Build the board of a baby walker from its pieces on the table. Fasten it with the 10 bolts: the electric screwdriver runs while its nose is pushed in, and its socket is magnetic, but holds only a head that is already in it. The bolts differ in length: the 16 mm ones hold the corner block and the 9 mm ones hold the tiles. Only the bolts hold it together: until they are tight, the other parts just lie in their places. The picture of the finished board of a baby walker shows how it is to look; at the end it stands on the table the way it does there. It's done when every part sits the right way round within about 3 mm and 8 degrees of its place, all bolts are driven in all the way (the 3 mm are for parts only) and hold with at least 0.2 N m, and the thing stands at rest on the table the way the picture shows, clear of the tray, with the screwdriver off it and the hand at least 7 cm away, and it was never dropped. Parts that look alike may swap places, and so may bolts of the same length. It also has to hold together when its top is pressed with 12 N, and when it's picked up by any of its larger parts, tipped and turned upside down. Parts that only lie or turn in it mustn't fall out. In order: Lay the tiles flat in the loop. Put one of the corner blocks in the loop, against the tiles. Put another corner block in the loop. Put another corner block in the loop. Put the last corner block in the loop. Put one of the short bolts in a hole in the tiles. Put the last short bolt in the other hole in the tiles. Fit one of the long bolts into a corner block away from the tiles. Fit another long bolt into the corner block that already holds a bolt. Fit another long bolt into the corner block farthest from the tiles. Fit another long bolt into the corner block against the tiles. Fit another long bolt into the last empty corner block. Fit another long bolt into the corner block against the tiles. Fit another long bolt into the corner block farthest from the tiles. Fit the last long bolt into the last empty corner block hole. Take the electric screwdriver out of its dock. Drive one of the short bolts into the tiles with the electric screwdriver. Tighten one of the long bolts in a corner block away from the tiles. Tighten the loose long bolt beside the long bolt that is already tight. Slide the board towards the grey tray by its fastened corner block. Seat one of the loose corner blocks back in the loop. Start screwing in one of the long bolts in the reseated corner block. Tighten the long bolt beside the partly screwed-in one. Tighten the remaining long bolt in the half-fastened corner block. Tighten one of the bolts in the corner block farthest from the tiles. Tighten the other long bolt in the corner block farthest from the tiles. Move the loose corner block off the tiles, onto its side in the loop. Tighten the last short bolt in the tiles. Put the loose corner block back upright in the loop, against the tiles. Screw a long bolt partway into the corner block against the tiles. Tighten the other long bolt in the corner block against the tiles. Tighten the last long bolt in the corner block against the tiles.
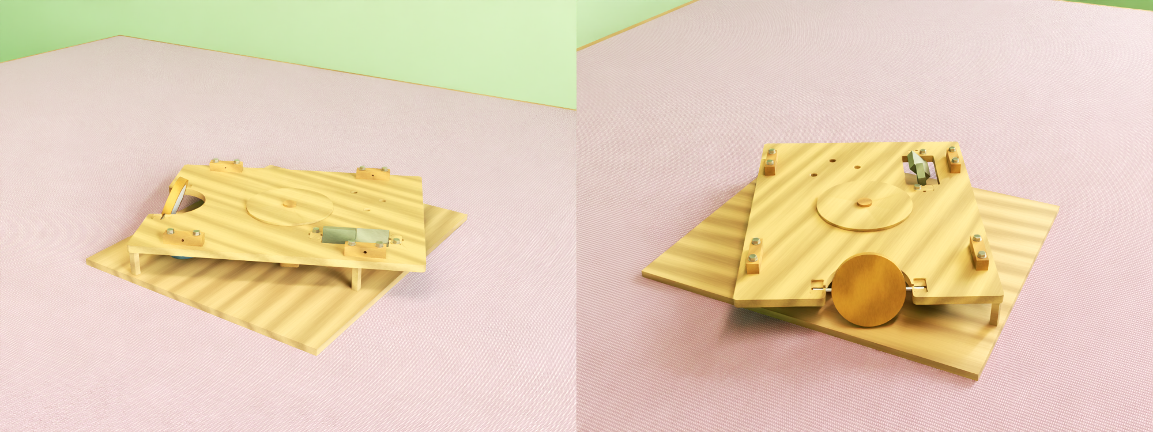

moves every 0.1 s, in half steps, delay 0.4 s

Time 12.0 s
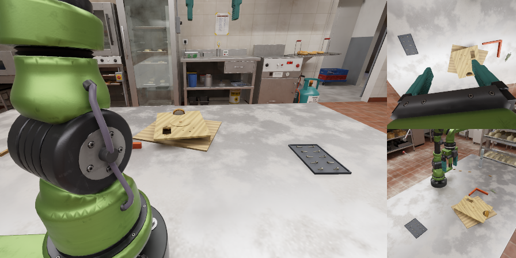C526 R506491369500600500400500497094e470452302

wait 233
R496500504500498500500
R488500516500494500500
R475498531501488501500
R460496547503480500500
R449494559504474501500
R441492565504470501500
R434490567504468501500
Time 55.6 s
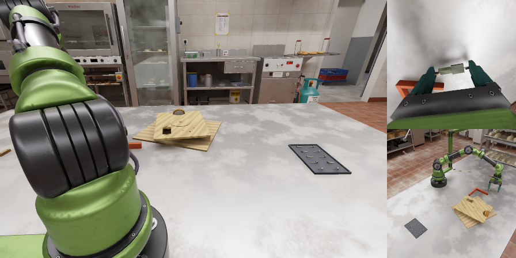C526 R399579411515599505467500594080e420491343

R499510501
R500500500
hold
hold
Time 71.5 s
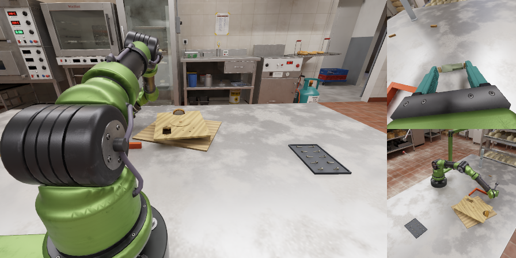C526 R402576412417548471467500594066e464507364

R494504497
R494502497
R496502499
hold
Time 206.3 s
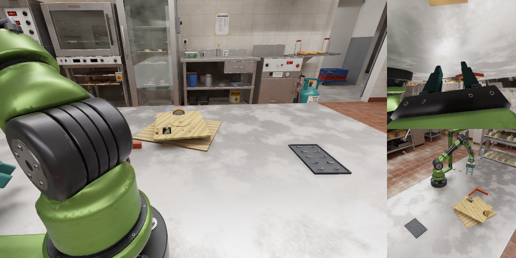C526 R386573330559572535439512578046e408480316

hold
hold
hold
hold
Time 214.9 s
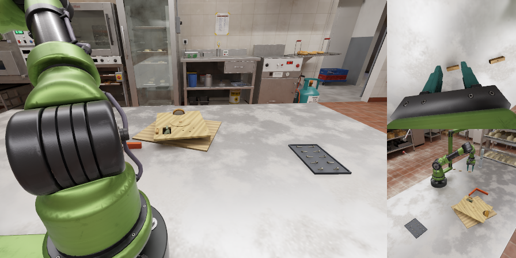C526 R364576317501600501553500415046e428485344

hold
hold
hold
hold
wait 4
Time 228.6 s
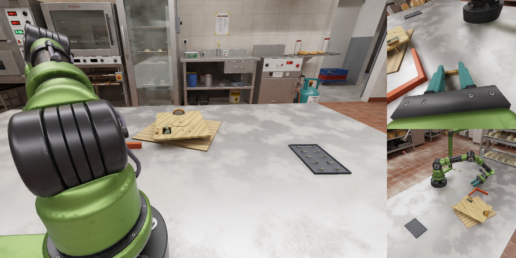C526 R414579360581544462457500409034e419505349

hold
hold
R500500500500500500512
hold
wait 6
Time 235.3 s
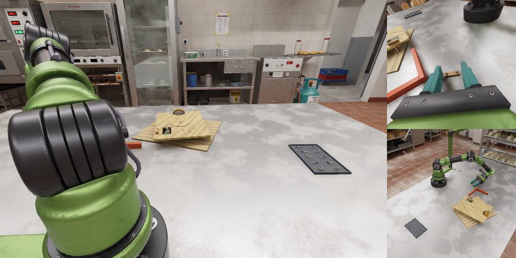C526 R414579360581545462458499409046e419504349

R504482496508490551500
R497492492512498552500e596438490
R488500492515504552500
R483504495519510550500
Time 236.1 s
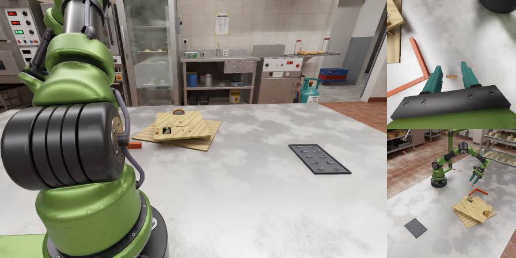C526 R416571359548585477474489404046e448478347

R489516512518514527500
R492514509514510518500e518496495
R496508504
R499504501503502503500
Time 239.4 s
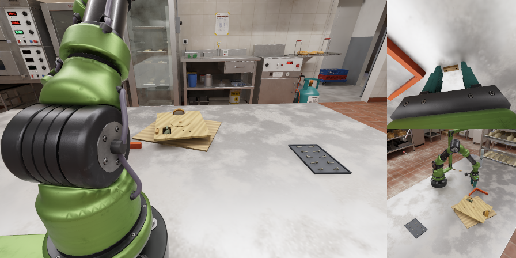C526 R411582361500600500458500409046e465472343

hold
R500500500500500500497
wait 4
R501500501500500500497
hold
R500500500500500500497
hold
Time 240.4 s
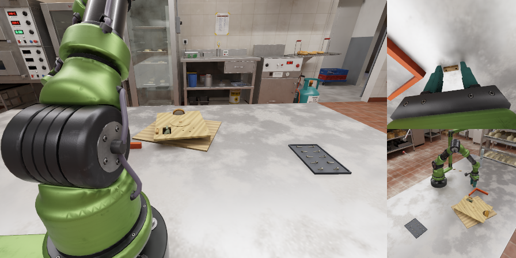C526 R411582361500600500458500409043e465472343

R500500500500500500497
hold
R500500500500500500497
hold
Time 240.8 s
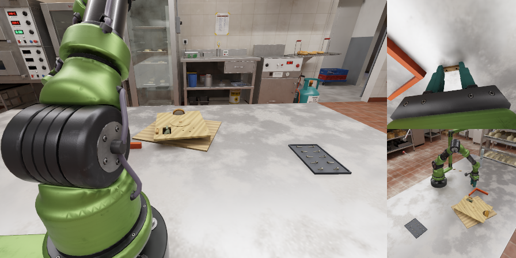C526 R411582361500600500458500409037e465472343

hold
R500500500500500500497
hold
hold
hold
R500500500500500500497
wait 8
R500496500
R500488500
R500474506500506500500
R502462515500514500500
R506454529500526500500
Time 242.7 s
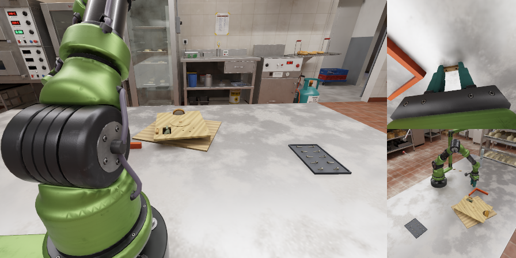C526 R411582361500600500458500409034e465472343

R510452539500540500500
R515458549500552500500
R518466557500560500500
R523476561499562501500
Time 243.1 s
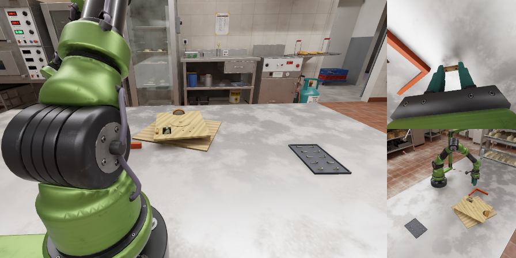C526 R411576363500600500452500412034e466469340

R524482563500562500500e506508511
R527488560500562500500
R528494558500562500500
R531496558500562500500
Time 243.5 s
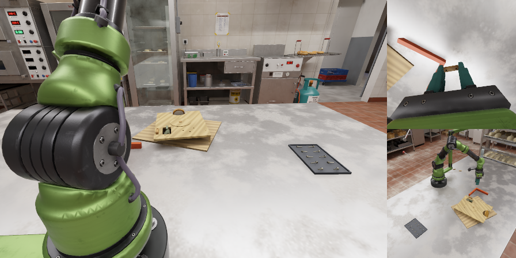C526 R414567374500600500422500438034e467467337

R535498556500562500500
R538498556500562500500
R539498555501562499500
R542498555501562499500
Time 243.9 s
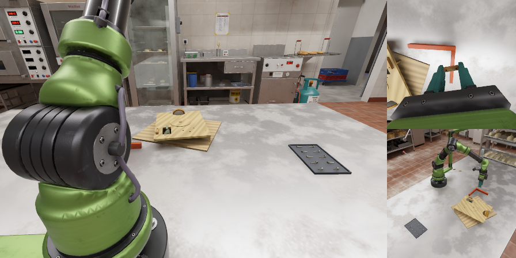C526 R420565387500600499402500479034e468469339

R546500553500562500500e508518518
R549502556500562500500
R552504558500562500500
R552506556503562500500
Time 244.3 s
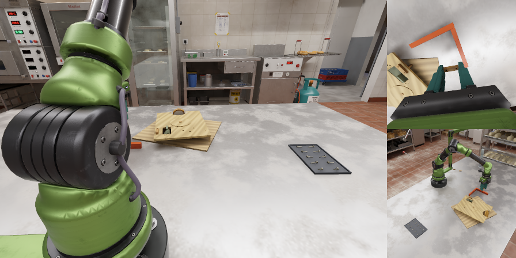C526 R428565399500600500403500525034e468471342

R556508551501562499500
R559510548500562500500
R560514550500562500500
R560516547501558499500
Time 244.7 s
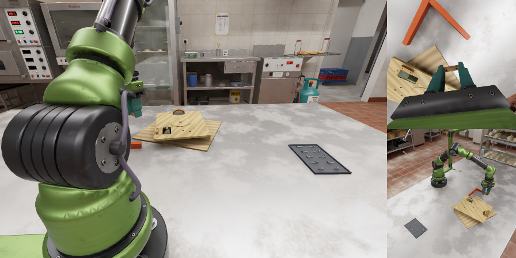C526 R439565411500600499425500566034e469476346

R554518541501550499500e515534522
R541514529501538501500
R526510519501526501500
R513506509
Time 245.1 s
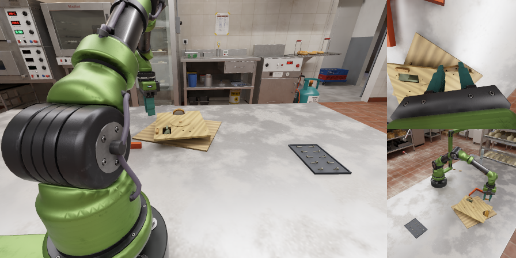C526 R451568422500600499462501593034e470481351

hold
R500500500500500500500
hold
hold
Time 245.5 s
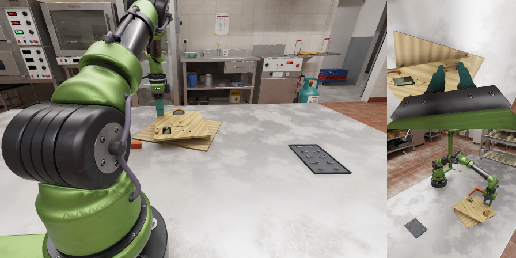C526 R459570427499600500487500599034e473487355

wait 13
R496504499
R494508497
R494510497
R496510499
R496512499
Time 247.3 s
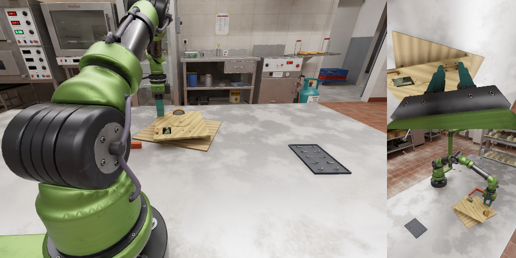C526 R459571427499600500487500599034e473488355

R497512500
R500508500
R500500500
hold
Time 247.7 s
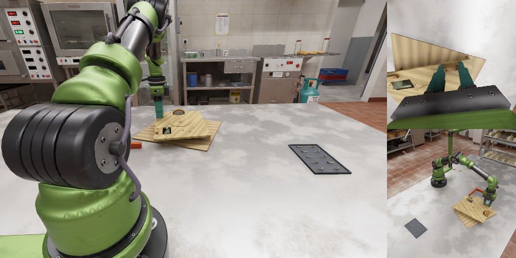C526 R458573427499600500487500599034e472488355

hold
hold
hold
hold
hold
R500500500500500500510
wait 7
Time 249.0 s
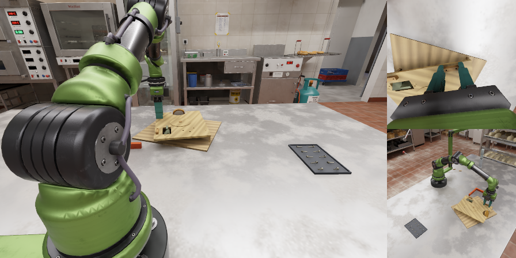C526 R458573427499600500487500599034e472488356

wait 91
R500494500
R500488500
R493478499501496499500
R480472495503490500505
R458470489501480501500
R440474483503470503500
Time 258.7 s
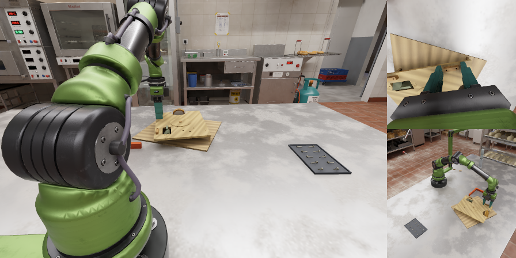C526 R458573427499600500487500599044e472488355

R421478477503462503497
R408484470503456503500
R401488466503452503500
R401490464504452501500
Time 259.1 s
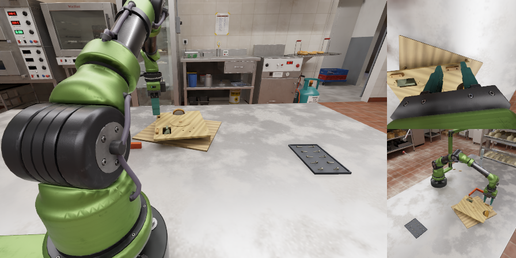C526 R454568426499600501479499598049e471485354

R405494462503452500500e476492494
R408494462500452500500
R410496459499452499500
R410496453500450497500
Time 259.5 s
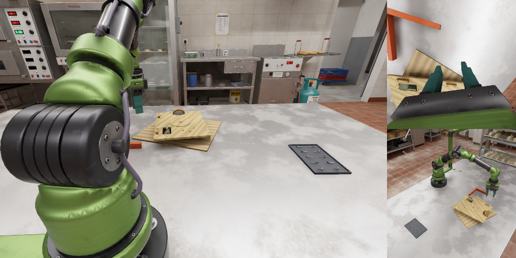C526 R435564420497600503450496587046e465480351

R413494448500450497500
R417494443498450496500
R419494440498450496500
R421492439497450497500
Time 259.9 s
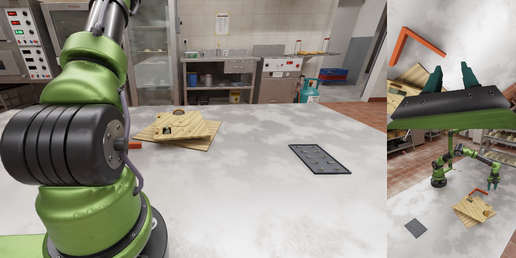C526 R415562411496600503423495563046e459479349

R425494434497450494500
R429498427497450494500e467502492
R431500424498448496500
R434502427498448496500
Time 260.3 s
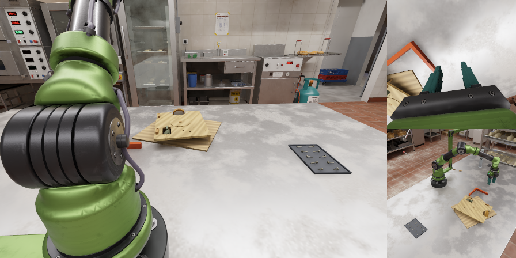C526 R399561401498600501406498535046e450478347

R435500422497448497500
R437502418499448499500
R442502415499446501500
R446502413499446501500
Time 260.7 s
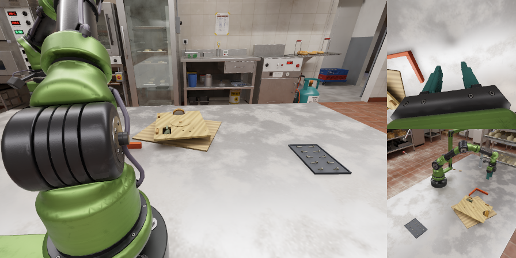C526 R382561384502600499400502493046e443478345

R453502412500448503500
R456502406500448506500e485496487
R462504406499446510500
R466506407498446511500
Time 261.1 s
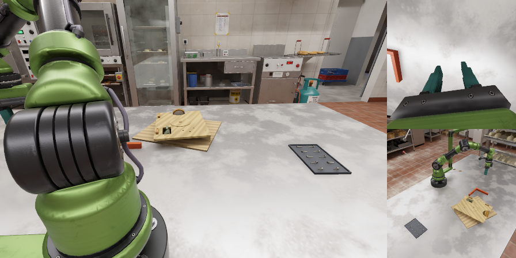C526 R368561367503600499411503455046e435478342

R469506407499446513500
R473506408501446517500
R479508405498446523500
R483510400498446526500e513498506
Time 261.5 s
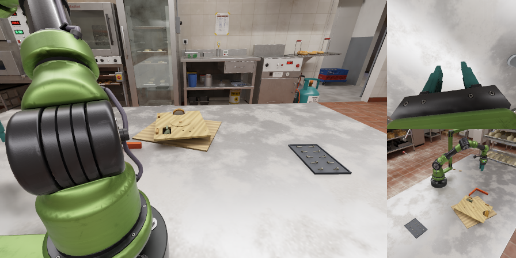C526 R359562347499600500435500424046e432476339

R488512400499446528500
R493514401496446531500
R498518404495448536500
R503522405495450538500
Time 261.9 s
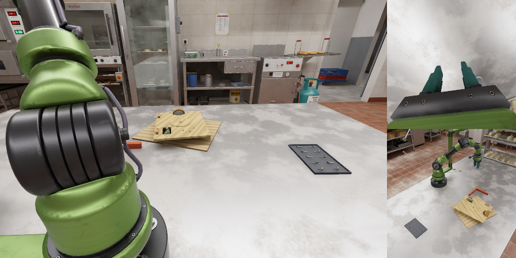C526 R353563327487599497471494405046e432475336

R507528406495452541500
R511532410494454543500e491496492
R512526433493466534500e485494484
R511520456494478522500
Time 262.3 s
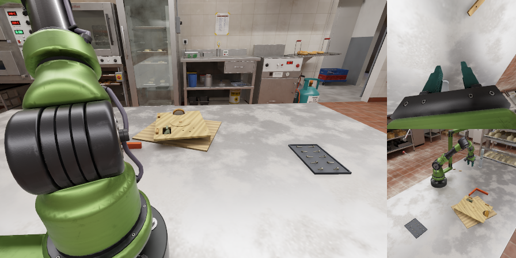C526 R352566306468594486512490401046e434475338

R511520470495484512500
R507518474496486510500
R503512479496488513500
R500510479498488514500
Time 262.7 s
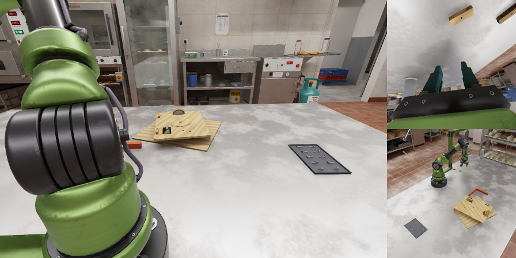C526 R354572288449581470544494411046e433474336

R502512477498488514500
R502512480498490511500
R502506489499494507500
hold
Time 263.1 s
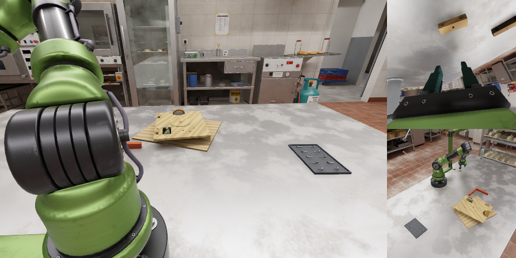C526 R356576282446575461555496416046e432485346

R500500500
hold
hold
hold
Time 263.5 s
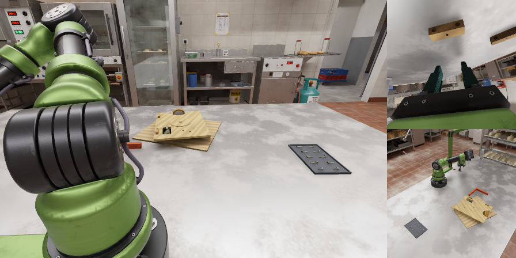C526 R356578278443570456560500420046e432496353

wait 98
R497492500497504497500
R496482502494510492500
R490466502491520483500
R487456502486528477500e497396427
R485456502486528477500e497390408
R483464504486526482500e503430435
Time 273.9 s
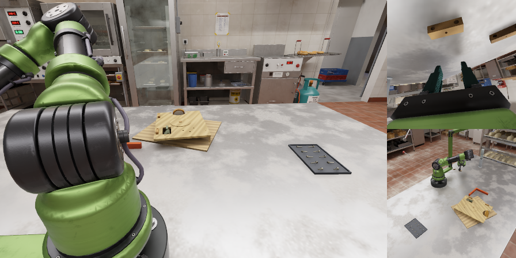C526 R356576278443570457559498419046e432496353

R485472505488524484500e505480483
R489478503488522484500
R489478503488524481500
R487478505485536475500
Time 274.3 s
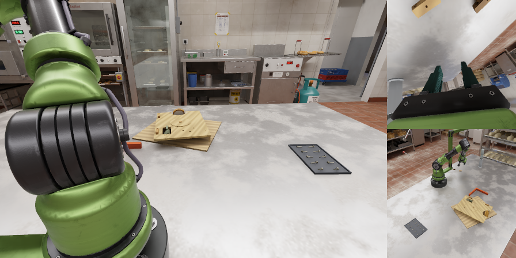C526 R354569279447575460544484411046e432478340

R486478506482546470500
R486480506481552467500e490496488
R488482508480554466500
R490486508481554467500
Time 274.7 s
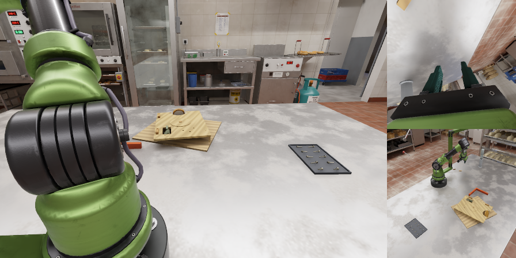C526 R350563280450578464521470407046e433476339

R495490509484556470500
R500492508486556471500
R503494508486558471500
R508498510487558472500
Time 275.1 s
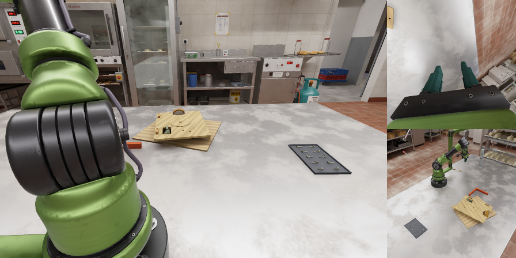C526 R348559281457585470476457413046e431475337

R512500511489558474500
R517502510490558475500
R523504510492560476500e502484474
R527508509493560478500
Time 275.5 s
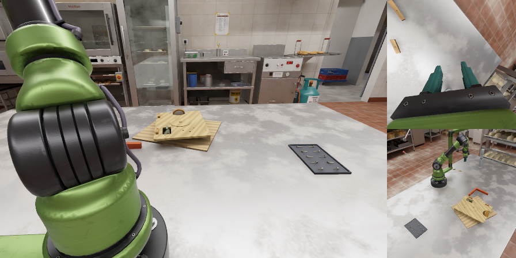C526 R348557283466591477434459436046e429471330

R533510508495562476500
R536510508496562478500
R539512508498562479500
R541518508499562480500
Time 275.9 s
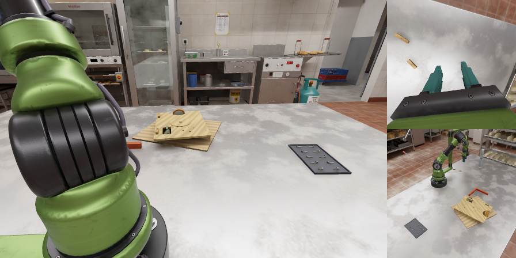C526 R352558286475595484408471475046e429467324

R547524508501562482500
R549532509502564483500e499492480
R549540509502562483500
R546548509504558484500
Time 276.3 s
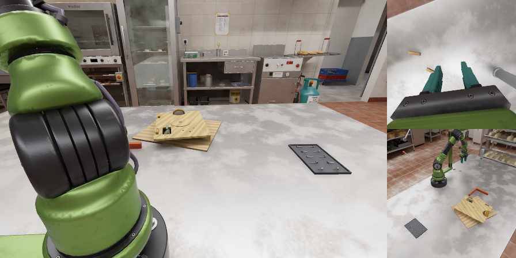C526 R360561287485598491403487520046e430463317

R540548507504548487500
R530538503502534491500
R518524501503522494500
R507510501
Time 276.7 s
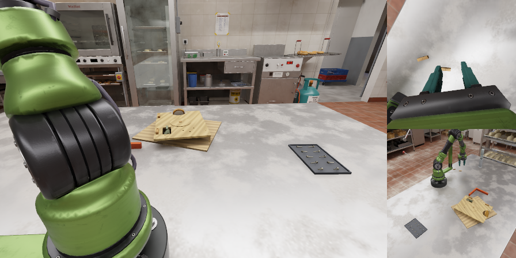C526 R370568289495600497421498561046e430462313

hold
R500500500500500500500
hold
hold
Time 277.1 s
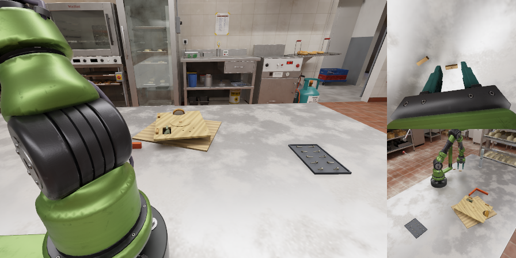C526 R375575290500600500437500578046e427463310

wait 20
R500506500
R501510499
R501512499
R500512500500502500500
R499512499
R500510497
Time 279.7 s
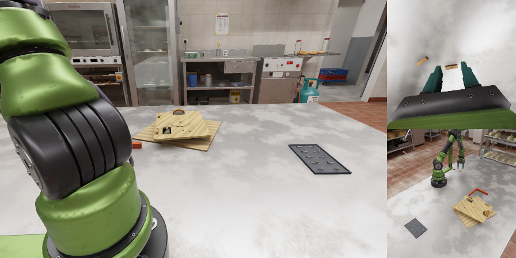C526 R375576290500600500437500578046e426463310

R497510497
R499512499
R499510499
R499510499
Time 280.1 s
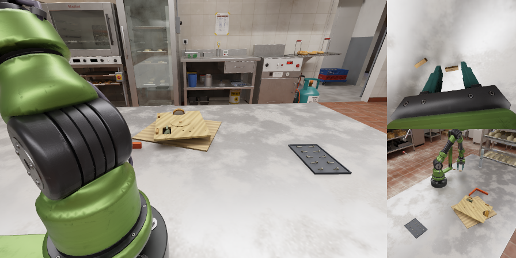C526 R375578290500600500438500578046e424464310

R499512499
R500512500
R501512499
R500500500
